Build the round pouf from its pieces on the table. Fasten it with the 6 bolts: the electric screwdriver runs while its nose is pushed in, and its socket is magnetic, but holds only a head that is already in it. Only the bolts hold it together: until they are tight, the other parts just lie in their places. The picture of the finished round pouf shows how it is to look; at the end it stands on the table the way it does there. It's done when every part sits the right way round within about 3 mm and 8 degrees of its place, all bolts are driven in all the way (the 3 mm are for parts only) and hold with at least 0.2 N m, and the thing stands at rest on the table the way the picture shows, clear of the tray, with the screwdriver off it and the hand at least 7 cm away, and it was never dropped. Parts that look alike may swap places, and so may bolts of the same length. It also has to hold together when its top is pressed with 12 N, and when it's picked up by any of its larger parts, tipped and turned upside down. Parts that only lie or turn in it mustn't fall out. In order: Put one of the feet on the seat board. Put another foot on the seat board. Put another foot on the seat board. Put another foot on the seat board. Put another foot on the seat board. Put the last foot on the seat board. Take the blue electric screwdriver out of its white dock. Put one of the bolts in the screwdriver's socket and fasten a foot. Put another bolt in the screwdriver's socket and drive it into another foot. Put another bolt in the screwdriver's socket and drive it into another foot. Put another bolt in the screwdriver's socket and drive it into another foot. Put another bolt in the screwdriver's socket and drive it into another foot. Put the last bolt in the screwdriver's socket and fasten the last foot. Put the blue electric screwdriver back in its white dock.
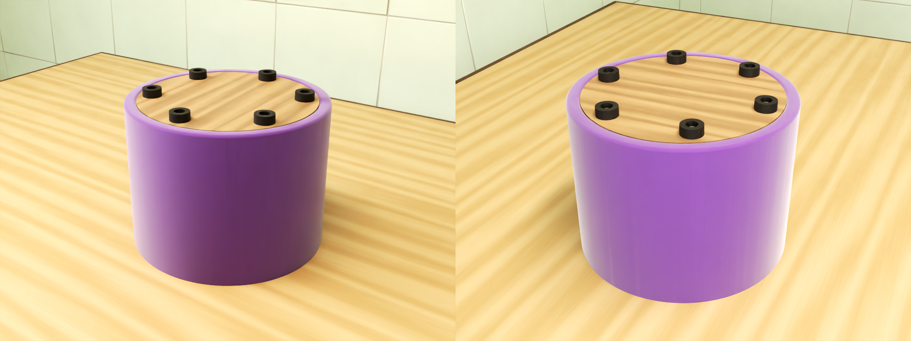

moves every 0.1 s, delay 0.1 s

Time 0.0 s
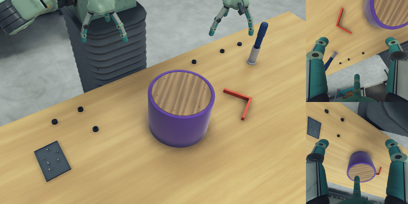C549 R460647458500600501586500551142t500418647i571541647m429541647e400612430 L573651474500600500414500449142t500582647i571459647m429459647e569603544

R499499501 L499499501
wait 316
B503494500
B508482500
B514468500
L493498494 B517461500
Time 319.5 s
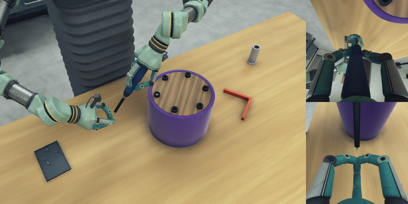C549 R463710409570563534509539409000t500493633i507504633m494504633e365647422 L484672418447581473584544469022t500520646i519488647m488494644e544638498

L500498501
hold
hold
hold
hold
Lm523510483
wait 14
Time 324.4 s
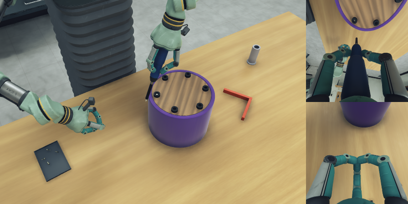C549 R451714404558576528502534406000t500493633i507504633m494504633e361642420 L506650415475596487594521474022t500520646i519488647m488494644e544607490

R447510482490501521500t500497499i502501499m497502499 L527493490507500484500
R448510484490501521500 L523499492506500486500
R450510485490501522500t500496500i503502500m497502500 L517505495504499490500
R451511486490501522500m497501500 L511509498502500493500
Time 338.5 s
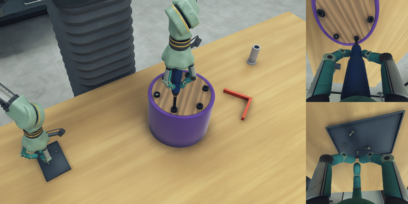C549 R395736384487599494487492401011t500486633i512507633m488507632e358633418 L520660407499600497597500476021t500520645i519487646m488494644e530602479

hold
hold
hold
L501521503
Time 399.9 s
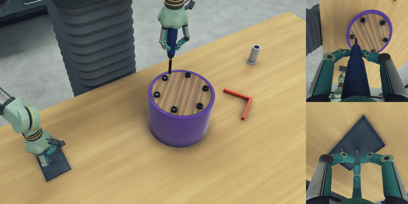C549 R402734383500600500435500424011t500486632i512507633m488507632e357633418 L517650443499600498597500476022t500519646i520487647m488493646e555592504

R500504501
hold
hold
hold
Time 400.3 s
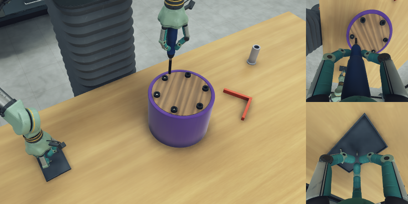C549 R402736383500600500435500424011t500486632i512507633m488507632e358634418 L517650443499600498597500476022t500519646i520487647m488493646e555592504

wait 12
R500499502
R500501502
R500504502499499500500
R501506501
R501507501
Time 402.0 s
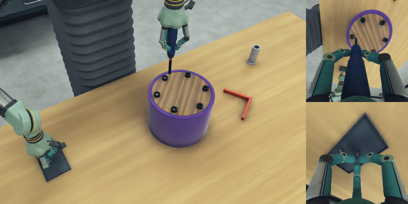C549 R402737383500600500436500423011t500486632i512507633m488507632e358635418 L517650443499600498597500476022t500519646i520487647m488493646e555592504

R501507501500499500500
R500506501
R500505501
R500504501
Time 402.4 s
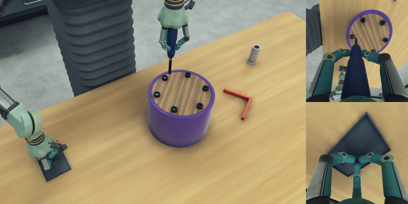C549 R402740383500600500437500423011t500486632i512507633m488507632e360637418 L517650443499600498597500476022t500519646i520487647m488493646e555592504

hold
R500500502
R500499501
hold
hold
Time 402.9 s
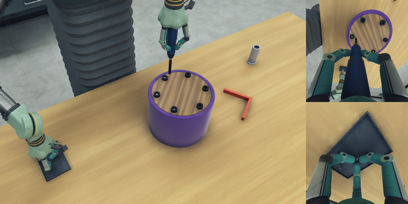C549 R402742383500600500437500423011t500486632i512507633m488507632e360638419 L517650443499600498597500476022t500519646i520487647m488493646e555592504

hold
hold
hold
R500498502
R500499502
hold
R500499502
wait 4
Ri501500500
hold
R500499502
hold
hold
hold
Ri500500501
Rt500499501
hold
hold
hold
Rt500504500i496498500m503498500
Rt500505500
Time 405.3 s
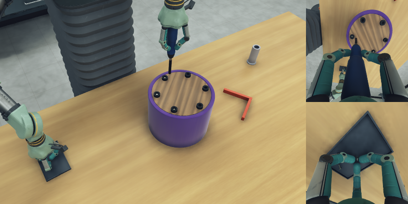C549 R402742383500600500437500423011t500486632i512507633m488507632e360638419 L517650443499600498597500476022t500519646i520487647m488493646e555592504

Rt500505500i496497500m504498500
Rt500504500i496497500m504498500
Rt500504500i496498500m504498500
Rt500500501i500500501m504498500 Lm528516478
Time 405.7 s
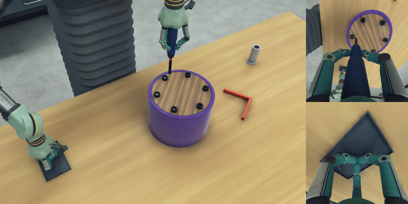C549 R402742383500600500437500423002t500491632i508505632m492505632e360638419 L517650443499600498597500476022t500519646i520487647m488493646e555592504

Rt500501499i498499499m501499499
Rt500503497i495497496m504498496
Rm504498496
Rt500504498
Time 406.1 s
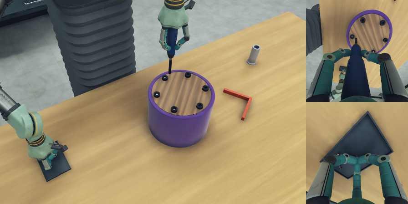C549 R402742383500600500437500423000t500492633i507504633m493504633e360638419 L517650443499600498597500476022t500519646i520487647m488494646e555592504

R500498501
R500497501
R501494501
R501491501m504497497 Lm528515478
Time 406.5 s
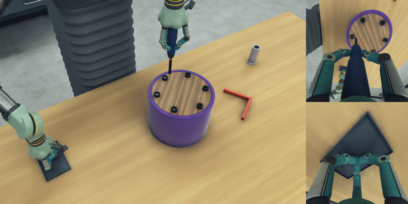C549 R402742383500600500437500423000t500493633i507504633m493504632e360638419 L517650443499600498597500476022t500519646i520487647m488494646e555592504

R501486502i495496496
R500483502
R500481501
R500482500
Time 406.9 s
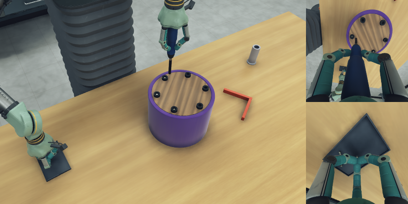C549 R402739383500600500437500423000t500493633i507504633m494504632e359636418 L517650443499600498597500476022t500519646i520487647m488494646e555592504

R500485501
R500489502
Rt500503498
hold
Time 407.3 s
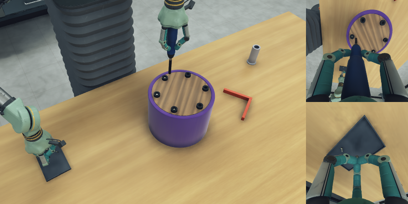C549 R402734382500600500437500423000t500493633i507504633m494504632e357633418 L517650443499600498597500476022t500519646i520487647m488494646e555592504

hold
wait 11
L499497500499500501500
L496498498498500503500
R504497503500499498500 L492499494496500507500
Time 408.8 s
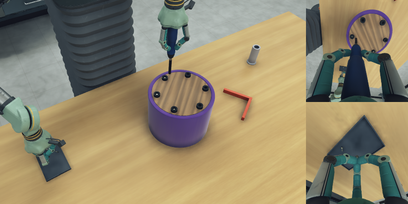C549 R402733382500600500437500423000t500493633i507504633m494504632e357632418 L517650443499600498597500476022t500519646i520487647m488494646e555592504

R509495506501497496500 L488501490495500510500
R519492511503494493500 L483503486493500513500
R528488515504492489500 L480504484492500515500
R537485519506489485500 L478506482492500516500
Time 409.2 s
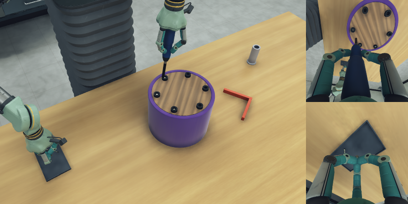C549 R404733383503600501438503421000t500493633i507504633m494504632e356632418 L514650439491599494597508476022t500519646i520487647m488494646e556596504

R542483521506488482500i494496495 L478507481491500516500
R546481522506486480500 L477509482491500517500
R547480522505486479500 L476510482491500516500
R547481522505486479500 L476513482492500516500
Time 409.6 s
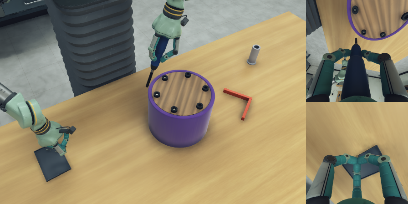C549 R420727391523597510454520414000t500493633i507504633m494504632e356633418 L504654431470594483593525474022t500519646i520487647m488494646e556607503

R547482523504487479500 L476515482492500514500
R547482523503488478500 L478519482493500512500
R547482524503488478500 L479521484495500510500
R548480524502488477500 L480522487497500506500
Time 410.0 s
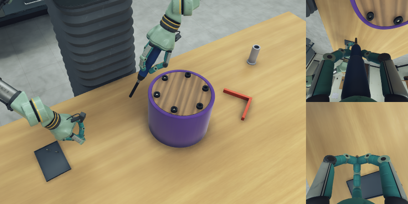C549 R435722397542589520473533410000t500493633i507504633m494504632e357636419 L496658425455586476588538471022t500519646i520487647m488494646e554619502

R548480523501489478500 L481522490498500503500
R544482521501491479500 L483520492
R538485518500492482500 L486518495
R528488513500494486500 L490513497
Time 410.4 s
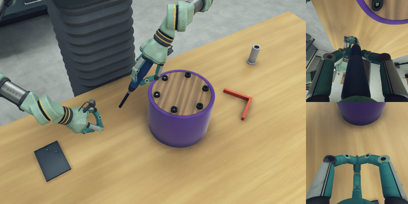C549 R454714406562572530498539408000t500493633i507504633m494504632e361643420 L488668419449581473585543469022t500519646i520487647m488494646e549627499

R520491509500496490500t500502499 L494509499
R511494505
hold
hold
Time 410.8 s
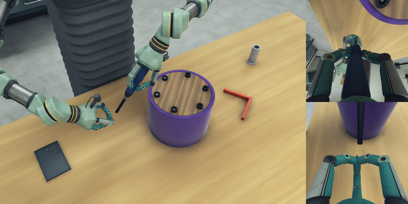C549 R463711409569564534509539408000t500493633i507504633m494504632e364647422 L486672418449581472585543469022t500519646i520487647m488494646e547630497

L500498502
R500499502
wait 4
Ri494495495
hold
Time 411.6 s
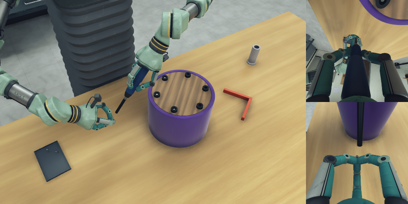C549 R463711409570563534509539408000t500493633i507504633m494504632e364647422 L485672418449581472585543469022t500519646i520487647m488494646e547630497

hold
hold
hold
hold
hold
hold
Li470520478
Lm528514478
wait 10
L500498502501499501500
Ri494495494 L498501502503495502500
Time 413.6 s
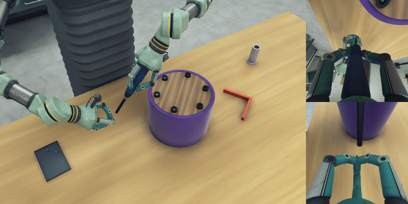C549 R463711409570563534509539408000t500492633i507504633m494504632e364647422 L485672418449581472585543469022t500519646i520487647m488494646e547630497

L496504501506490503500
L495508501509484504500
L495509501512480506500
L495509502514477507500
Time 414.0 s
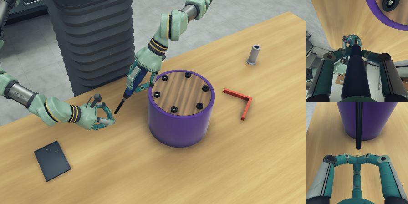C549 R463711409570563534509539408000t500492633i507504633m494504632e364647422 L484674418449581472586546478022t500519646i520487647m488494646e546632497

L496507502514478507500
R500497502 L497504502511482505500
L499502502511482505500
L500502502514477507500
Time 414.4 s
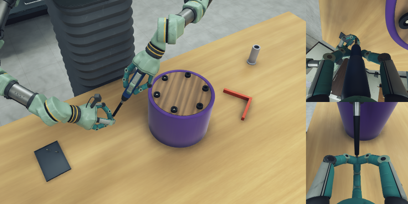C549 R463711409570563534509539408000t500492633i507504633m494504632e364647422 L483678417450582472583555512022t500519646i520487647m488494646e544635497

L501501502517472509500
L501500502517472509500
L500499501
L499498501497505498500
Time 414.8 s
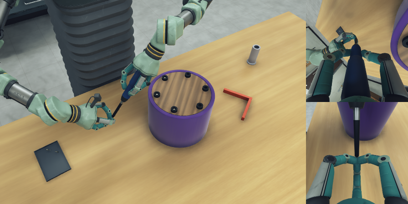C549 R463711409570563534509539408000t500492633i507504633m494504632e364647422 L483679417451582473569556545022t500519646i520487647m488494646e543637497

L498497501484526492500
L497497502476539488500
Ri493496494 L497497503473543487500
L497496503473544487500
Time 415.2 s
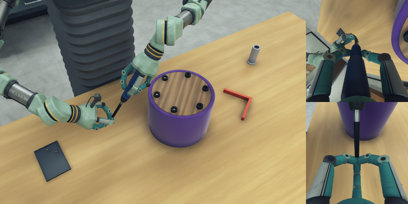C549 R463711409570563534509539408000t500492633i507504633m494504632e364647422 L482679417450582472579556525022t500519646i520487647m488494646e543636496

L498497504474543487500
L498497504474543488500
L498498504474543488500
L498499503474544487500
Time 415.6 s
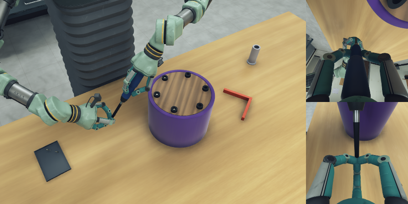C549 R463711410570563534509539408000t500492633i507504633m494504632e364647422 L481678418449581472584540464022t500519646i520487647m488494646e545634496

L498499503474544487500
L499499503474543487500
L499498503480532490500
L500498501497506498500
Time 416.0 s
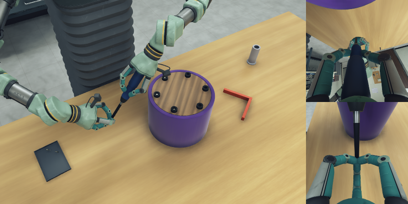C549 R463711410570563534509539408000t500492633i506504632m494504632e364647422 L480679418447581474560514421022t500519646i520487647m488494645e545631496

L500498500513479506500
L500498500523462512500
L501499500526457513500i469520478
L502499501527457513500
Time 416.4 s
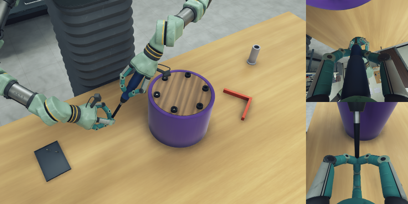C549 R463711409570563534509539408000t500493632i506504632m494504632e364647422 L480679418447581474558512419021t500519646i520487647m488494645e545631496

R501499502 L502500501527457513500
L502500501526457513500
R500499501i495495495 L502500501526457513500
L502500501527457513500
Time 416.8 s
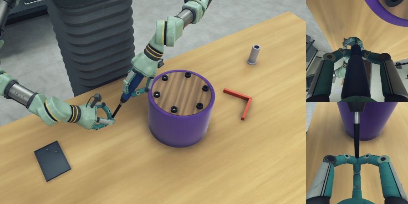C549 R463711410570563534509539408000t500493632i506504632m494504632e364647422 L481679417449581472586545475021t500519646i520487647m488494645e544634496

Rt500504498i496497497 L502500502527457514500
L502500502527457513500
Ri495497497 L502500502520468510500
Rt500503498 L500498501504495502500
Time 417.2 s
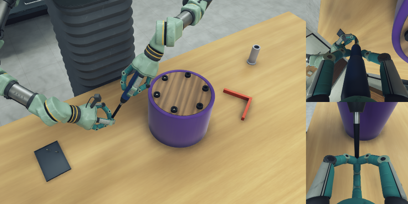C549 R463711409570563534509539408000t500493633i506504633m494504632e364647422 L482680417450582472574557536021t500519646i520487647m488494645e543637496

L499497501487521494500
L498496501477538489500
L498496502473543487500
R501498502 L499496502473544487500
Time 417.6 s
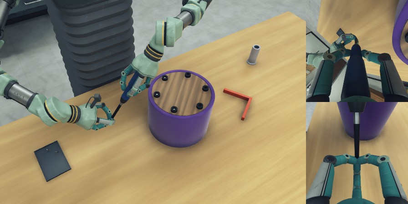C549 R463711409570563534509539408000t500493633i506504633m493504632e364647422 L482680417450582473576557532021t500519646i520487647m488494645e543636496

L500496503477538489500
L501494503485524493500
L503491504
L506487505
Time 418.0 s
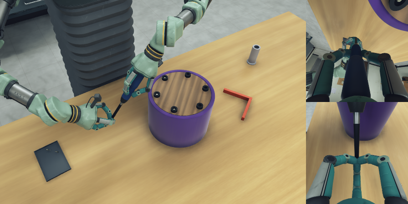C549 R463711409570563534509539408000t500493633i506504633m493504632e364647422 L481679417449581473585544472021t500519646i520487647m488494645e544634496

L508483506
R499498502t500504497 L509479505
R500498502m505498497 L508481504
hold
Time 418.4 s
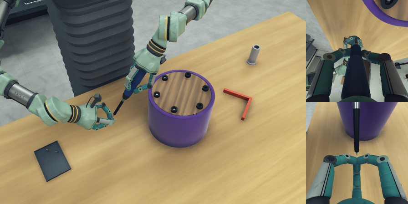C549 R463711409570563534509539408000t500493632i506503632m493503632e364647422 L484675418449581472585543469021t500519646i520487647m488494645e547631497

L502493502
L500497502m527514479
hold
hold
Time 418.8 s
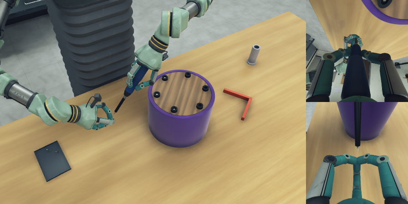C549 R463711409570563534509539408000t500493632i506503632m493503632e364647422 L485672418449581472585543469021t500519646i520487647m488494645e547629498

hold
hold
hold
Li470521478
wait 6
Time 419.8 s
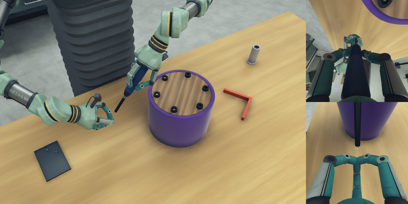C549 R463711409570563534509539408000t500493632i506503632m493503632e364647422 L485672418449581472585543469021t500519646i520487647m488494645e547629497

hold
hold
hold
hold
hold
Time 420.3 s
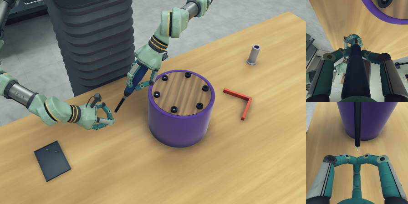C549 R463711409570563534509539408000t500493632i506503632m493503632e364647422 L485672418449581472585543469021t500519646i520487647m488494645e547629497

hold
hold
Lm527513479
hold
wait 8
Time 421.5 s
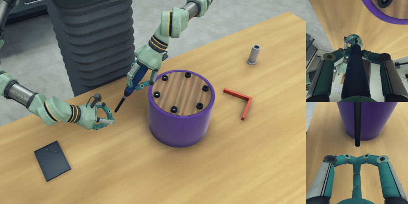C549 R463711409570563534509539408000t500493632i506503632m493503632e364647422 L485672418449581472585543469021t500519646i520487647m488494645e547629497

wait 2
L501496502
L504492503
L509486505500500499500
L516479506501500498500i469520478
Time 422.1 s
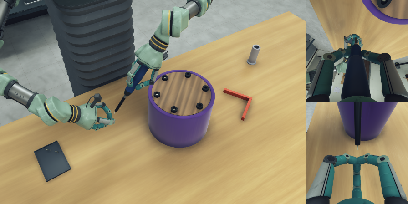C549 R463711409570563534509539408000t500493632i506503632m493503632e364647422 L485671419449581472585543469021t500519646i520487647m488494645e548629498

L522472506501500497500
R500499501500501501500 L527468503503500495500
R498499500502503502500 L531466500504500492500
R494500499506507506500 L535467498505500489500
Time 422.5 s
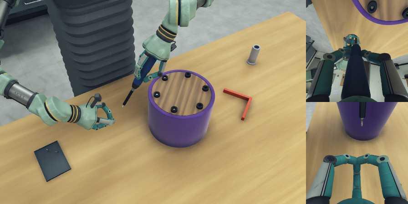C549 R463711409570563534509539408000t500493632i506503632m493503632e364647422 L492663420451583474586541470021t500519646i520487647m488494645e551622499

R488501499511513511500t500503498i497498497m504498498 L537469498505500488500
R481503497516521517500i496498497m505498497 L537473498506500488500
R476504496520527521500m504498497 L538477497506500488500
R473507495523531523500 L539483496506500487500
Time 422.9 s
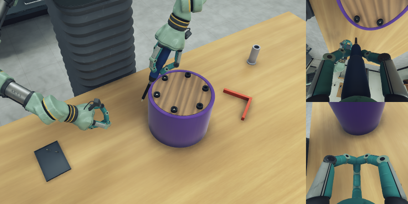C549 R458712408566569531486552416000t500493632i506503632m493503632e362645421 L507653418465591480592529472021t500519646i520487647m488494645e551608497

R472508495523533523500e494483495 L540487496506500487500
R471508496523535523500t500501499i498499498m503499499 L540490497506500487500
R471506495522537523500t500498500i501501500m500501500 L541492498506500486500
R472506496521538523500t500497500i503502500m498502500 L541494498507500486500
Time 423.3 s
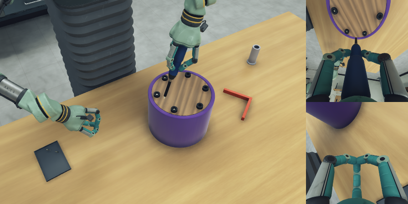C549 R448716406557578526441561448000t500493632i506503632m493504632e359639420 L521649416479597487595517474021t500519646i520487647m488494645e548598494

R472506496519539523500t500497500i503502500m498502500 L541496498506500487500i470521478
R473506495518540522500 L536499498506499488500
R472506494517541521500m499501500 L530503498504499490500
R473506494516541520500t500499500i501501500 L520508498503500493500
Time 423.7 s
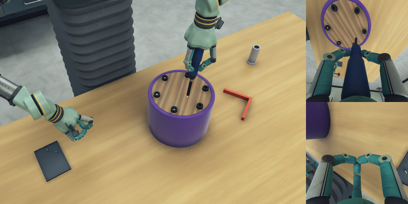C549 R438719403546586521412547497005t500489633i509505632m491506632e356634419 L536649415494600495597504475021t500519646i520487647m488494645e544592490

R473506494514542519500m499500500 L512512500502500496500
R472506494512543519500 L504512501
R472507494511544519500t500499500i501501500m499500500 L501508502500500499500
R472507495510544518500
